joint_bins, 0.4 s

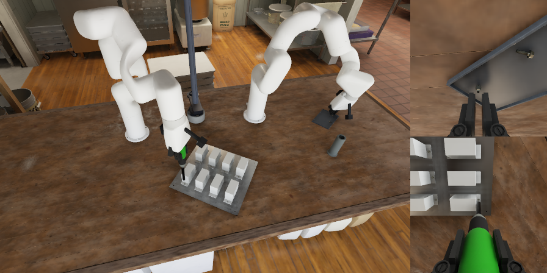R joints 15 -13 11 131 5 57 -29, 431 -136 985, 4 6 -100, 79 -61 0, 34. L joints -85 19 14 128 -34 44 -50, 152 768 798, -33 3 -94, -9 -100 0, 8. Camera 989 -172 1624, -68 16 -71, 22 98 0

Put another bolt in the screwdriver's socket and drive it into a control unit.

128 128 128 128 128 128 128 0 119 132 137 127 121 128 133 26
